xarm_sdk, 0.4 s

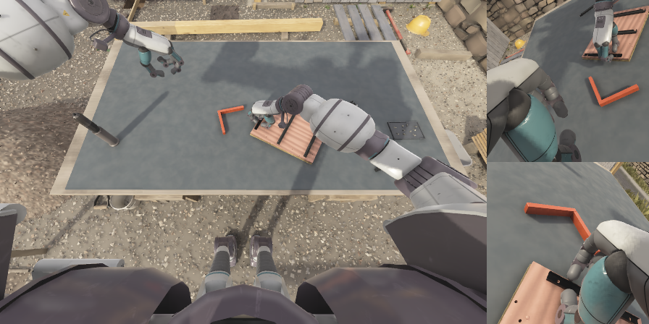R 616 -76 18, 2 3 -100, 53 85 4, 6, tips 25 39 133, 26 77 135, 9 55 92. L 679 282 245, 0 0 -100, -35 94 0, 10, tips 24 -36 134, 26 -80 135, 8 -54 93. Base. Head 0 68. Camera 129 0 725, 38 0 -93, 0 -100 0
right.set_servo_cartesian([616.0, -76.4, 17.9, 177.8, 0.2, 147.9])
right.set_gripper_position(43)
right.move_thumb(24.6, 39.3, 132.8)
right.move_index(26.5, 77.0, 134.9)
right.move_middle(8.7, 54.5, 92.4)
left.set_servo_cartesian([679.0, 281.6, 245.2, 179.9, 0.0, -159.6])
left.set_gripper_position(73)
left.move_thumb(24.2, -36.4, 133.5)
left.move_index(26.0, -79.7, 135.3)
left.move_middle(8.5, -54.5, 93.0)
base.move(0.0, 0.0, 0.0)
head.move(0.1, 67.9)

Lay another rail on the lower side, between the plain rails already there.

right.set_servo_cartesian([644.0, -90.7, 19.2, 177.8, 0.2, 147.9])
right.set_gripper_position(47)
right.move_thumb(24.5, 39.4, 132.8)
right.move_middle(8.7, 54.7, 91.7)
left.set_servo_cartesian([679.1, 281.6, 245.2, 179.9, 0.0, -159.6])
left.move_thumb(24.2, -35.7, 133.6)
left.move_index(25.8, -79.9, 135.2)
left.move_middle(8.4, -54.5, 93.1)
